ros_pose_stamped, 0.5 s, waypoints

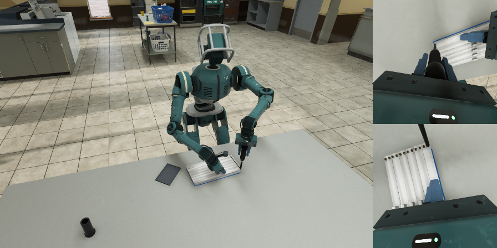R 564 -114 41, 1 59 -81, 100 0 1, 0. L 562 -3 153, 1 0 -100, -50 -87 0, 35. Base. Camera 1366 -572 999, -79 23 -57, 28 96 0
right_pose: {position: {x: 0.5640, y: -0.1140, z: 0.0411}, orientation: {x: -0.670, y: -0.675, z: -0.223, w: 0.215}}
right_gripper: {position: 0.0000}
left_pose: {position: {x: 0.5617, y: -0.0030, z: 0.1529}, orientation: {x: -0.967, y: 0.256, z: -0.004, w: 0.001}}
left_gripper: {position: 0.0346}
base: {forward: 0.0000, left: 0.0000, turn_left: 0.000}

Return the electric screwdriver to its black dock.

right_pose: {position: {x: 0.5632, y: -0.1144, z: 0.0364}, orientation: {x: -0.672, y: -0.674, z: -0.218, w: 0.216}}
left_pose: {position: {x: 0.5611, y: -0.0026, z: 0.1470}, orientation: {x: -0.966, y: 0.257, z: 0.000, w: 0.002}}
left_gripper: {position: 0.0000}
base: {forward: -0.0001, left: -0.0002, turn_left: 0.000}
